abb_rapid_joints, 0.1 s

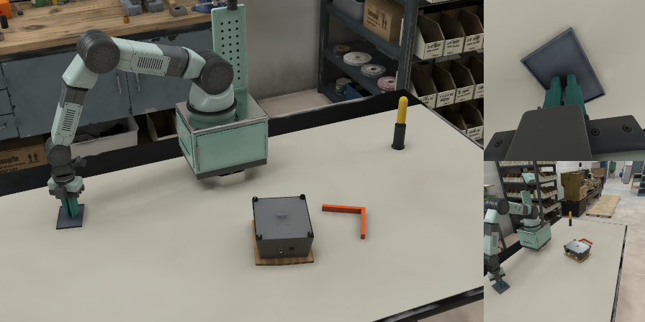R joints 80 61 -4 96 10 23 -59, 56 -525 21, 0 0 -100, -54 -84 0, 10. Camera 1723 -533 1198, -79 28 -54, 35 94 -3
MoveAbsJ [80.2,60.6,-4.5,96.4,10.0,23.3,-59.1], vmax, fine, tool0;
g_MoveTo 10.1;

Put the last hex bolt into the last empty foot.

MoveAbsJ [80.3,61.2,-4.4,96.1,10.1,23.0,-59.2], vmax, fine, tool0;
